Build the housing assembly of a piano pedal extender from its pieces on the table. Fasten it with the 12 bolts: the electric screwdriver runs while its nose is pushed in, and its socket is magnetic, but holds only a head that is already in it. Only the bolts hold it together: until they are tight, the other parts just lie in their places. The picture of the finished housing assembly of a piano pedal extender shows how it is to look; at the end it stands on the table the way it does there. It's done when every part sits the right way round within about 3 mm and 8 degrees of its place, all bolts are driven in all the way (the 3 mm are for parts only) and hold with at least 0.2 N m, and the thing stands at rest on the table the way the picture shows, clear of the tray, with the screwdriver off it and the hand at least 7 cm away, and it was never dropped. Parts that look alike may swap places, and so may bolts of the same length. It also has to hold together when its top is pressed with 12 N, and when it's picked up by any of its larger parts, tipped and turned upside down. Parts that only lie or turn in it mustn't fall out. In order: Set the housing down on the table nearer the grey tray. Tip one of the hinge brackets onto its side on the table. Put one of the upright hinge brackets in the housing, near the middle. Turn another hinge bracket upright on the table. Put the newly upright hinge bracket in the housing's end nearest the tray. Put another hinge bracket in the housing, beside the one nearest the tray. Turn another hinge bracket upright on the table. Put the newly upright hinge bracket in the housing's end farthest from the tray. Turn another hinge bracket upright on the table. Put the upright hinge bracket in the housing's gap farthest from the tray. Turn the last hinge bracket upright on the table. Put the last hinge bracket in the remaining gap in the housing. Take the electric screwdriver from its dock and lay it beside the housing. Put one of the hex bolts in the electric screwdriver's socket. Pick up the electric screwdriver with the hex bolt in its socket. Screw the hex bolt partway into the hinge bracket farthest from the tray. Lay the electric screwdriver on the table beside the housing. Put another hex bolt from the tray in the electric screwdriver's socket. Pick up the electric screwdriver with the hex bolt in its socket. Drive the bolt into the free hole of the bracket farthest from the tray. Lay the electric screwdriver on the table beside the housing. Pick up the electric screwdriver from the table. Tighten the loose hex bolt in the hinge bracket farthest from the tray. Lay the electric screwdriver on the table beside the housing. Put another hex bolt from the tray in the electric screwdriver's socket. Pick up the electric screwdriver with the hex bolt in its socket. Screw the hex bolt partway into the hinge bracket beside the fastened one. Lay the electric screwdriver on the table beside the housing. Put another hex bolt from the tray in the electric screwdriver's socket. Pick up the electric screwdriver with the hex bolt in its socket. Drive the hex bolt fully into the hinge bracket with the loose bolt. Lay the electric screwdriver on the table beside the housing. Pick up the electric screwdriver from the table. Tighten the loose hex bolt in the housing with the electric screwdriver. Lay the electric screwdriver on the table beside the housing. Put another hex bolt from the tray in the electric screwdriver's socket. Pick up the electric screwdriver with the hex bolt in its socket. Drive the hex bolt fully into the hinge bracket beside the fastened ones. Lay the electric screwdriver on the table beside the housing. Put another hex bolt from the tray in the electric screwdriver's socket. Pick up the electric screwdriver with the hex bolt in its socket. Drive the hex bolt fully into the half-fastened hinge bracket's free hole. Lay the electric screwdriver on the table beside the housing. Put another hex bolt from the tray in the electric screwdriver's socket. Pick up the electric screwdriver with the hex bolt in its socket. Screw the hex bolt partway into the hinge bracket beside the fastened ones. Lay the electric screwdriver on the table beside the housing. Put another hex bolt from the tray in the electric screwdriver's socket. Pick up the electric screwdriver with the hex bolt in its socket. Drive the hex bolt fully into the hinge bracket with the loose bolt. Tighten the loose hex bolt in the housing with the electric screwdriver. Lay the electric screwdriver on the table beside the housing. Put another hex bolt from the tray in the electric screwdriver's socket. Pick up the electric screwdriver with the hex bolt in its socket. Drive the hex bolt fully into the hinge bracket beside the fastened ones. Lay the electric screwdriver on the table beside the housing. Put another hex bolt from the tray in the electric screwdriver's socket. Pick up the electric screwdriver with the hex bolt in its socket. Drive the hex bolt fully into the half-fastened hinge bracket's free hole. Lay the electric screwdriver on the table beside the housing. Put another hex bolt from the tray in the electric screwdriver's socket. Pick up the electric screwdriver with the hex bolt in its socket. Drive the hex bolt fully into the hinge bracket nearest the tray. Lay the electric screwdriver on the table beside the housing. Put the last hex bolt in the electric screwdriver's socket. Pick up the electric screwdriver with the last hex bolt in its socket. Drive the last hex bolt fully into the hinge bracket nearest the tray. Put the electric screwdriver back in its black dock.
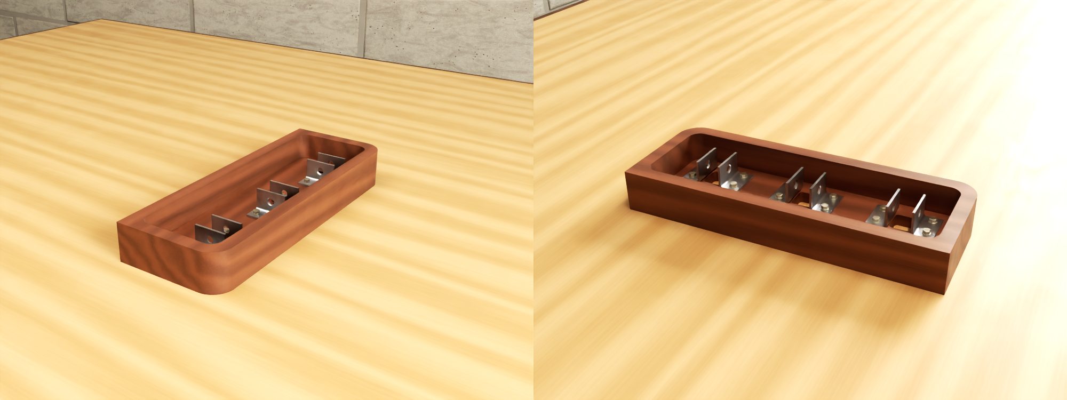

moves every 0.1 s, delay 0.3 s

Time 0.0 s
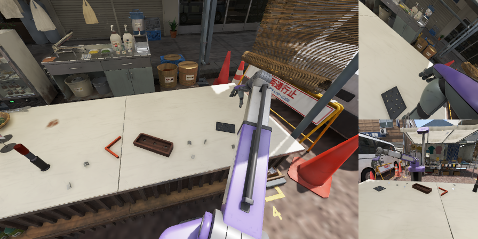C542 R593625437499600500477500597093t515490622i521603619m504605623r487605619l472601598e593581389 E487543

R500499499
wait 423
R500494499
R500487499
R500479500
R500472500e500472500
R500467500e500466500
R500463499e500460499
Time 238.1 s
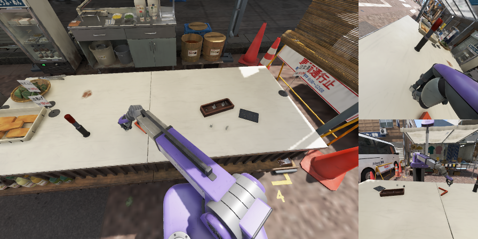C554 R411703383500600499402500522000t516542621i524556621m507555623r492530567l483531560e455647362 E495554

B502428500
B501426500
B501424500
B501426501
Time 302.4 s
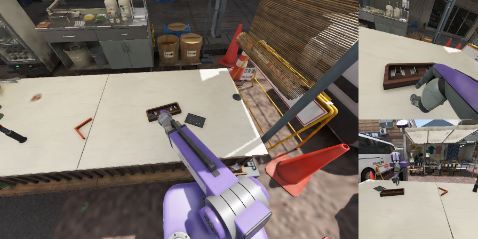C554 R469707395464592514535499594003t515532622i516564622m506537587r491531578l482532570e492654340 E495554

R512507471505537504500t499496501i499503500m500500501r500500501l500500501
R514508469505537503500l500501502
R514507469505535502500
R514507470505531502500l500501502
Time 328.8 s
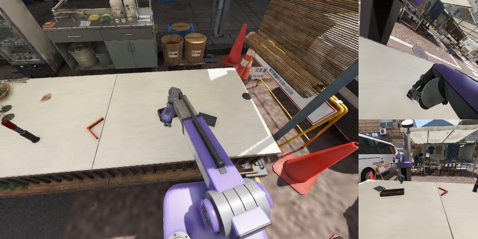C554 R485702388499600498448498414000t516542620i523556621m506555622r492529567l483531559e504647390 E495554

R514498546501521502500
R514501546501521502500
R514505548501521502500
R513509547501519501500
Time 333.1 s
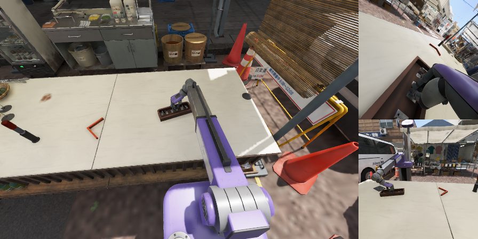C554 R495714433493600498409493460000t516542620i523556621m506555622r492529567l483531559e525660424 E495554

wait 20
Rt500503499i500497499m500498499
R501499499
R501500499499500499500
R501501499
hold
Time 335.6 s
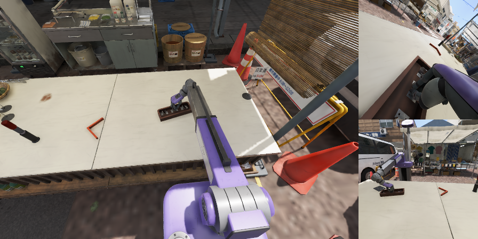C554 R495715433493600498409493460000t516542620i523556622m506555622r492529567l483531559e525660424 E495554

hold
R500499499t500501500i500499500m500499500r499500500
Rt500499500i500501500m500501500r500500501l500500499
hold
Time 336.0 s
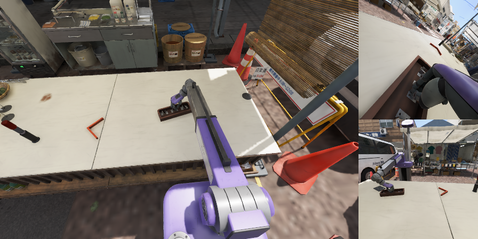C554 R495715433494600497409493460000t515543620i523555621m506555622r492529567l483531560e525661424 E495554

Rt500499500i500501500m500501500
hold
Rr500500499
Ri500499500l500500501
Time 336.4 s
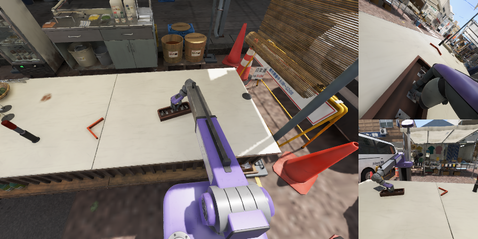C554 R495715433494600497409493460000t515542620i523556621m506555622r492529567l483531559e525661424 E495554

Rt500499500m500501500r500500501l500500502
Rt500497501i500501500m500503501r500500503
Rl500500502
R501498499t500497501r500500503l500500502
R501497499t500497500i500502500r499502506l499501507
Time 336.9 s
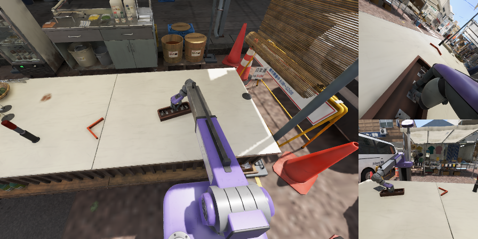C554 R495715433494600497409493460000t515541620i523555621m506556622r492529568l483531560e525661424 E495554

R501494499t500498500m500501500r499502506l499501507
R501490499t500498500i500502500r499502505l499501507
R500486500t500497501i500503501m500502500r500501503l500501502
R500482503t500496501i500504501m500503500l500501502
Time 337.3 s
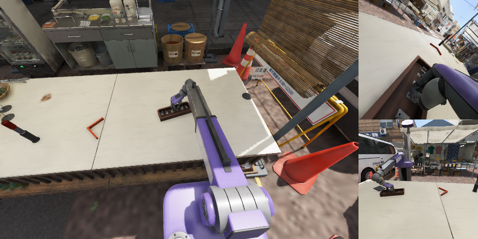C554 R495715433494600497409493460005t515537621i523557622m506558623r492530573l483531564e525661424 E495554

R499480508r500500501l500501502
R499481515
R499486519
R499492514l500500501
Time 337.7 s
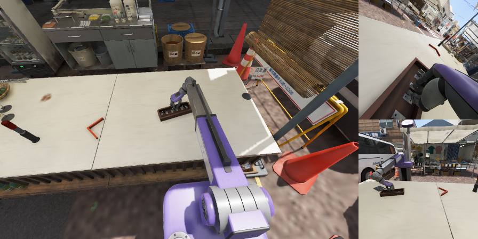C554 R495710434494600497409493460012t515534622i523561623m506561623r491531577l482532569e525657425 E495554

R500496506
hold
hold
hold
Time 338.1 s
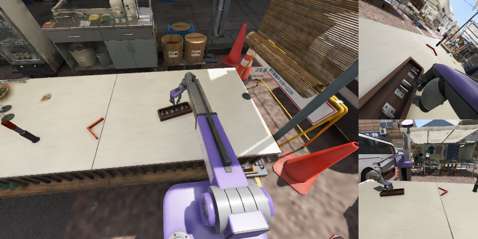C554 R495706440494600497409493460014t515533622i523562623m506562623r491531578l482532570e524653431 E495554

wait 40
R501498499
R501494499
R501490498
R500491498
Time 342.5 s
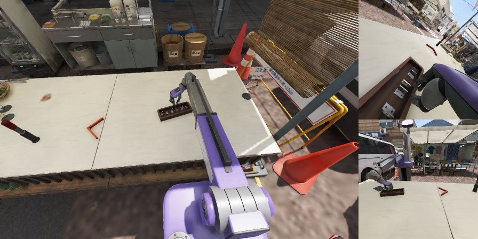C554 R495705440494600497409493460014t515533622i523562623m506562623r491531578l482532570e524652431 E495554

hold
hold
hold
hold
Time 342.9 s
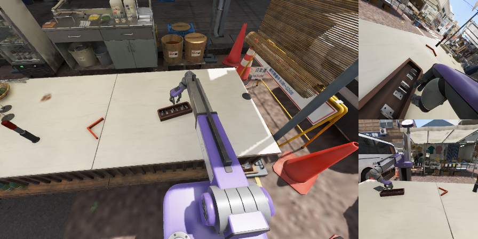C554 R494703439494600497409493460014t515533622i523562623m506562623r491531578l482532570e524650430 E495554

hold
B500502500
B500509500
B500519500
B500530500
R499499499 B500540500
B500549499
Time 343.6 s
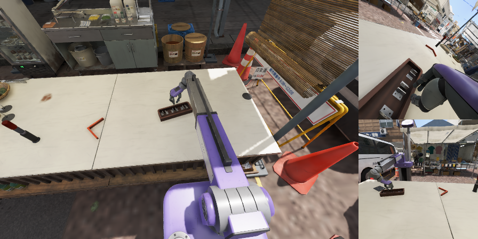C554 R494703439494600497409493460014t515533622i523562623m506562623r491531578l482532570e523650430 E495554

B500557499
B500563499
B500568500
B500570500
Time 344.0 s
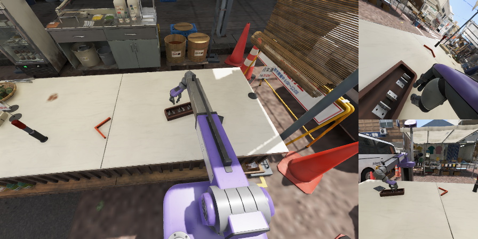C554 R487702441494600497409493459014t515533622i523562623m506562623r491531578l482532570e517649432 E495554

B500572499
B500571499
B500569500
B500565500
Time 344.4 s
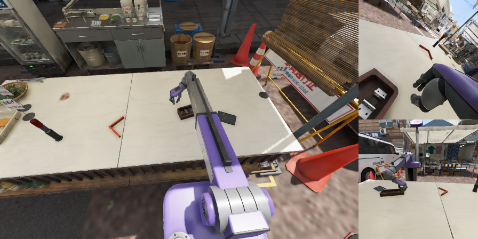C554 R488702441494600497409493460014t515533622i523562623m506562623r491531578l482532570e518649432 E495554

B500558499
B500551499
B500542500
B500532500
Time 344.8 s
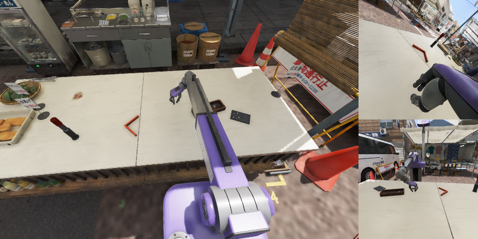C554 R488703440494600497408493460014t515533622i523562623m506562623r491531578l482532570e517650431 E495554

B500521500
B500510500
hold
hold
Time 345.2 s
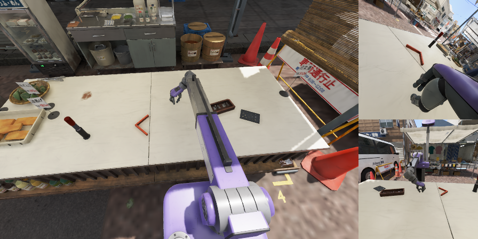C554 R493703438494600497409493459014t515533622i523562623m506562623r491531578l482532570e523651429 E495554

hold
hold
hold
hold
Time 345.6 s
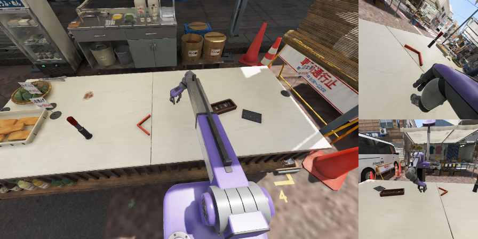C555 R493706434494600497409493460014t515533622i523562623m506562623r491531578l482532570e522653425 E495554

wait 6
Rt500497501i501505501m500502501
Rt500486502i501517501m500511502r499502510l500501504
Rt500471502i499526500m499523503r498514530l498507518
Rt500464500i499535496m498536500r496546543l493533533
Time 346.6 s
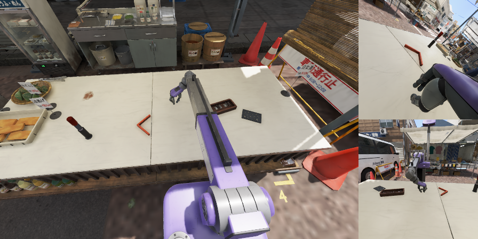C555 R492706434494600497409493460014t515533622i523562623m506562623r491531578l482532570e522653425 E495554

Ri497526495r497570531l490555528
Rt500482497i498516496m499520498l492557512
Rm499510498r500528500l495538498
Rr500512497l499519494
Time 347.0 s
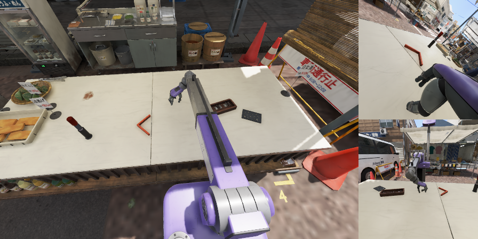C555 R492706434494600497409493460062t515508625i523587623m505584626r489545607l480540589e522653425 E495554

Rl500509496
Rt500499500i500501500
hold
hold
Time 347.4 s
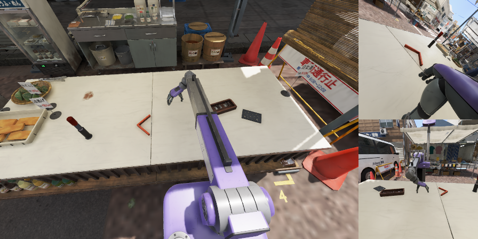C555 R492706434494600497409493460093t515491622i521603619m504604623r487601621l471597601e522653425 E495554

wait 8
Rm500499500
R500496493t500504500i500497501m500496500r500496500l500498501
R499491484501500500500t500507500i500494502m500493500r500492500l501495503
R491486473503500501500t500510500i500491503m500490500r500490500l501493504
R480484466504500501500t500511500i500490503m500489500r500490499l501494503
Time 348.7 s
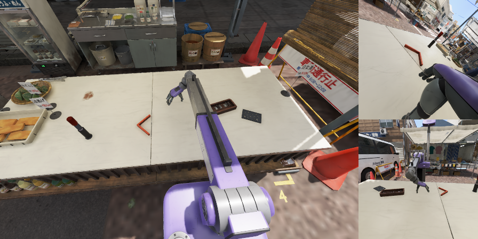C555 R492706434494600497409493460093t515490622i521603619m504605623r487606620l471602598e522653425 E495554

R468485463505500502500t500511500i500489502m500489500r500490500l500493503
R460486462506500502500t500512500i500489501m500489500r500490500l500492503
R455488463507499502500t500503500i500499500m500499500r500495500l500494502
R453488464508499502500t501515499i500493501m500496500r500495500l500494502
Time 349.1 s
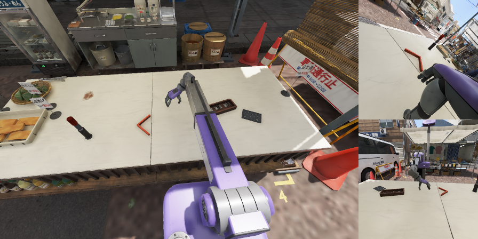C555 R487701424493600501409494460077t515501622i521593622m504593623r487594620l472594602e519649415 E495554

R451490465508500502500t502527495i499486501m500492499r500497500
R450491465509500503500t502535492i499480500m500488499
R449492467509500503500t502526492i499483498m500490498
R451492470509499503500i500489498m500493499
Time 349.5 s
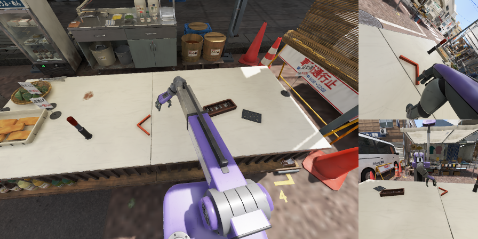C555 R470697411491599510409496459057t515514622i521585623m504587623r487586620l472586605e506644398 E495554

R450494472510499503500t498472506i501514500m500506501r500499500
R449495472510499504500
R448496471510500504500
R449495472510500504500
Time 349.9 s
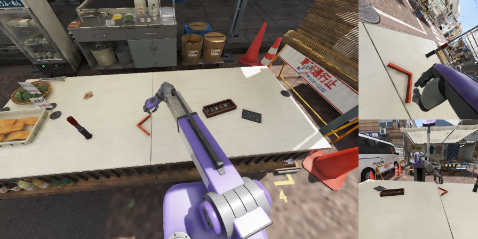C555 R450694400489597522409499458011t518544614i520565622m504575621r487584620l472585606e491642382 E495554

R449494473511500504500
R448494474511499504500
R447494474511499503500
R447495474510499503500
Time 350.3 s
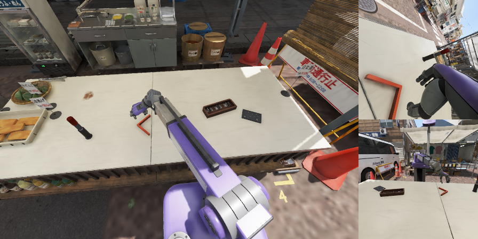C555 R430693390485593534409501458055t515513622i521582623m504583623r487583620l472585606e476641367 E495554

R448495474510499503500
R450495474510500504500
R450496473510500504500
R448498473510499504500
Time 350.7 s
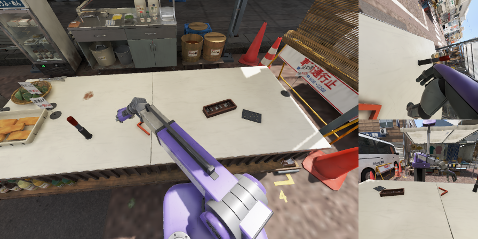C555 R410691381482587546409503458055t515513622i521583623m504583623r487583620l472585606e460641354 E495554

R446499474510499503500
R446499476509499503500
R445499477509499503500
R445499479508499503500
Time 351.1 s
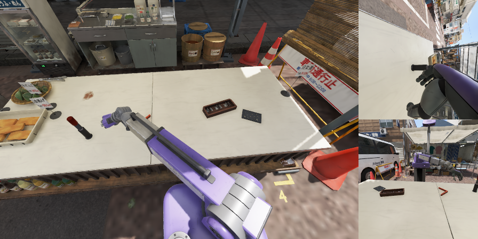C555 R390690371478579557409505458055t515513622i521583623m504583623r487583620l472585606e445642342 E495554

R444499481508500503500
R444498483507500502500
R448498485506500502500
R454498486505499502500
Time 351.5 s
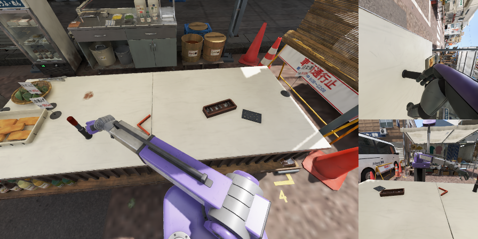C555 R369690363476572565409507458055t515513622i521583623m504583623r487583620l472585606e428644332 E495554

R463499489504499502500
R471499491503499501500
R481499494502500501500
hold
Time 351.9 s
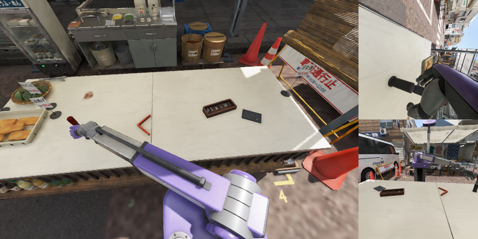C554 R349688362474567570410509458055t515513622i521583623m504583623r487583620l472585606e410645329 E495554

hold
hold
hold
hold
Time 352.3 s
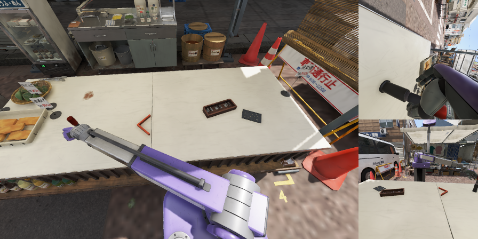C554 R342688360473565572410509458055t515513622i521583623m504583623r487583620l472585606e402646327 E495554

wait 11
R500499500
R495501506
R489503513501500500500
R484504519
R483504521
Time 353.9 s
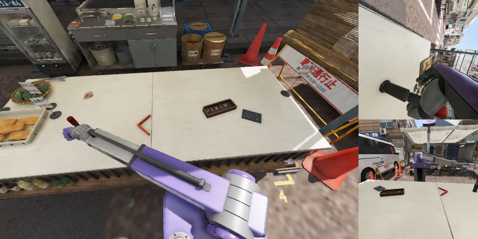C554 R342688360473565571410509458055t515513622i521583623m504583623r487583620l472585606e402646327 E495554

R486502521501500500500
R490500520
R493499518
R495499515
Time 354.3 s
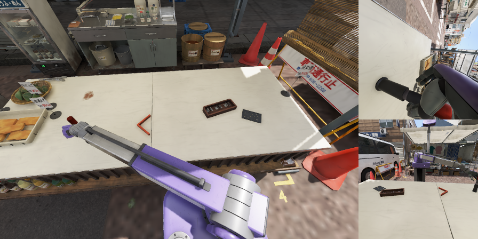C554 R337690366473564572410510458055t515513622i521583623m504583623r487583620l472585606e396648332 E495554

R497499512
R498498509m500499500l500501500
R499498506t500504500i500497500m500496500r500496500l500498501
Ri500496500m500495500
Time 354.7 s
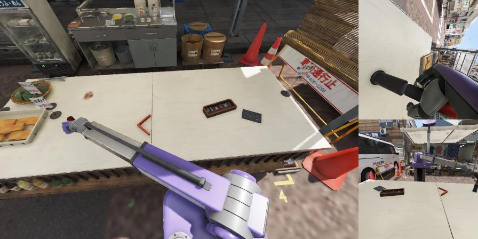C555 R334691369474564573409510459055t515513622i521583623m504583623r487583620l472585606e393649334 E495554

Rt500504500m500495500r500495500l500496501
Ri500496500m500496500r500496500l500495501
Ri500497500m500498500
Rt500502500
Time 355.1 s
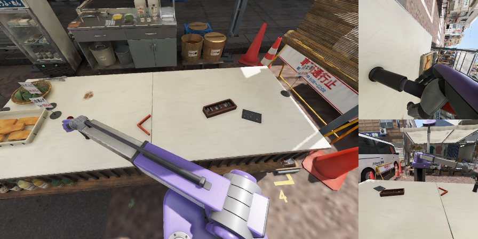C555 R333691372474564573409510459050t515515622i521580623m504580623r487581620l472584606e392649336 E495554

Rt500502500
Ri500497500m500499500
Rt500507499i500495500m500497500
Rt499500500i500498500m500499500r500498500l501494501
Rt500503500i500497500m500496500r500495500
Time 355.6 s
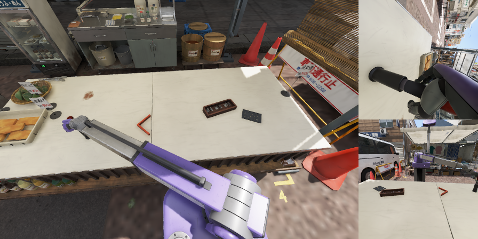C555 R333691372474564573409510459044t515518622i521577623m504576623r487577620l472579607e392649336 E495554

Rt500503501i500497500m500496500r500494500
Rt500504500l500498500
Rt500502500i500497500m500499500
Rt500506498i500496499m500498499
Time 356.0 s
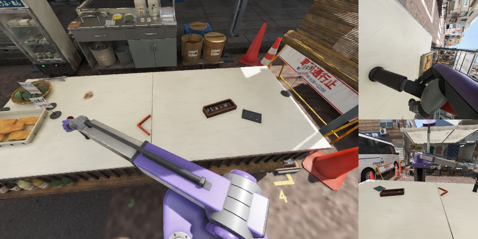C555 R333691372474564573409510459038t515521622i521573623m504574623r487575620l473574608e392649336 E495554

Rt500501500i500498500m500499500r500498500l500499500
Rt500503500i500496500m500496500r500495500l500496500
Rt500502501l500495500
Rt500503500m500496500
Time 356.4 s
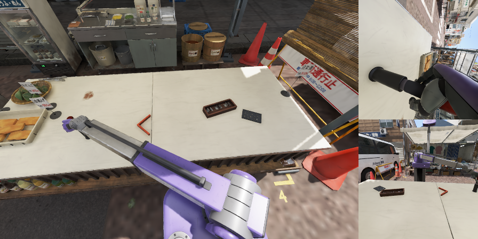C555 R333691372474564573409510459030t515525622i521569623m504570623r487571620l473572608e392649336 E495554

Ri500498500m500499500
Rt500507498i500495499m500498500
Rt501509497i500494498m500498499r500495500l500495500
Rt501512496i500493498m500497499r500494500l500494500
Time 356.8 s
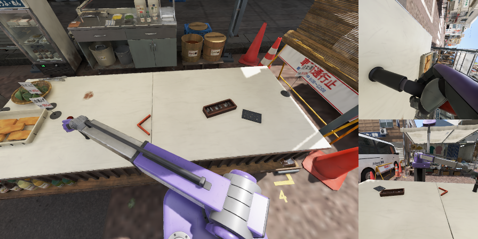C555 R333691372474564573409510459023t515528622i521565623m504567623r487566620l472568608e392649336 E495554

Rt501512496i500494499m500497499
Rt501510497
hold
Rt501511497i499494499m500499500r500499500l500499500
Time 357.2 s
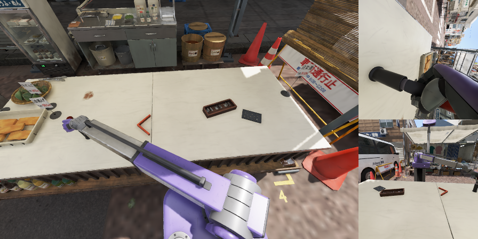C555 R333691372474564573409510459014t515533620i521560622m504564622r487562620l472564608e392649336 E495554

Rt502512496i499493498m500498500r500497500l500498500
hold
Rt502512496i500492498m500498500l500498500
hold
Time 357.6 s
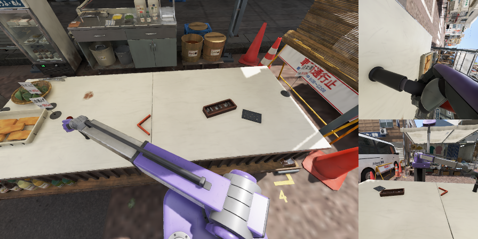C555 R333691372474564573409510459013t515533621i521560622m504562621r487560620l472561608e392649336 E495554

hold
hold
hold
hold
hold
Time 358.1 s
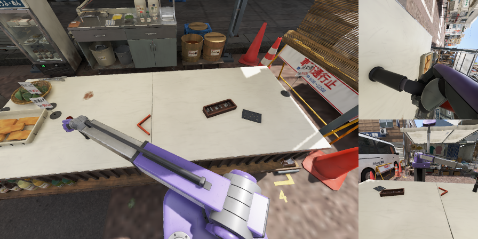C555 R333691372474564573409510459011t515534621i521560622m504560622r487557620l472559608e392649336 E495554

R501497499
R501493499
R501487499
R501479499
R501471500
R501464501
R502457500
